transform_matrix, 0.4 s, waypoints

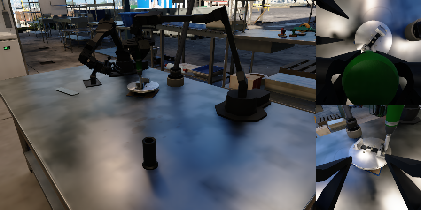R 320 -75 119, -77 44 -46, 50 87 -2, 64. L 272 17 195, -14 -30 -94, -93 35 3, 30. Camera 915 945 438, -58 -71 -40, -77 64 -3
right matrix: -0.393 0.500 -0.772 0.320 0.246 0.866 0.436 -0.075 0.886 -0.019 -0.463 0.119; gripper: 0.064
left matrix: -0.326 -0.935 -0.142 0.272 -0.884 0.355 -0.304 0.017 0.334 0.026 -0.942 0.195; gripper: 0.030

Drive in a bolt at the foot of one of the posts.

right matrix: -0.394 0.501 -0.771 0.320 0.246 0.865 0.436 -0.075 0.885 -0.018 -0.464 0.119
left matrix: -0.327 -0.934 -0.142 0.272 -0.884 0.355 -0.303 0.017 0.334 0.026 -0.942 0.195; gripper: 0.019
